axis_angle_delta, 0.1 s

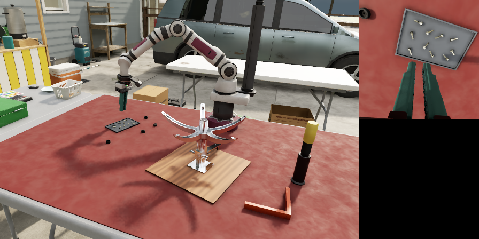R 185 -473 79, 1 -12 -99, 99 -12 2, 11. Camera 1217 218 557, -86 -32 -40, -36 93 3

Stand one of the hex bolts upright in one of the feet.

position: -1.0 -0.6 -1.2; rotation: -0.15 0.10 0.98 9.4
